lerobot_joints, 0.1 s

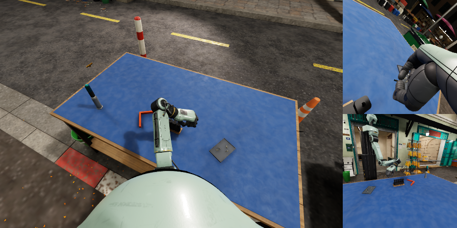R joints -1 20 88 -53 -106 73, 588 -167 128, -10 -23 -97, 1 -97 23, 0, tips 22 45 128, 25 68 131, 8 52 87, -13 48 77. Torso joints 673. Base. Camera 105 -7 886, 61 -6 -79, -10 -100 0
{"j1.pos": -0.6, "j2.pos": 19.8, "j3.pos": 87.6, "j4.pos": -53.1, "j5.pos": -105.7, "j6.pos": 72.8, "grip.pos": 0, "thumb_x.pos": 21.7, "thumb_y.pos": 45.0, "thumb_z.pos": 128.4, "index_x.pos": 24.5, "index_y.pos": 67.6, "index_z.pos": 130.5, "middle_x.pos": 8.2, "middle_y.pos": 52.4, "middle_z.pos": 87.3, "ring_x.pos": -13.2, "ring_y.pos": 48.4, "ring_z.pos": 76.9, "t1.pos": 673.0, "forward.pos": 0.0, "left.pos": 0.0, "turn_left.pos": 0.0}

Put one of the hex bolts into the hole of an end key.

{"j1.pos": -1.8, "j2.pos": 20.5, "j3.pos": 86.7, "j4.pos": -54.4, "j5.pos": -104.7, "j6.pos": 65.0, "grip.pos": 0, "thumb_x.pos": 21.8, "thumb_y.pos": 46.1, "thumb_z.pos": 127.9, "index_x.pos": 24.5, "index_y.pos": 66.3, "index_z.pos": 130.3, "middle_x.pos": 8.1, "middle_y.pos": 52.4, "middle_z.pos": 86.9, "ring_x.pos": -13.3, "ring_y.pos": 48.4, "ring_z.pos": 77.4, "t1.pos": 673.0, "forward.pos": 0.0, "left.pos": 0.0, "turn_left.pos": 0.0}
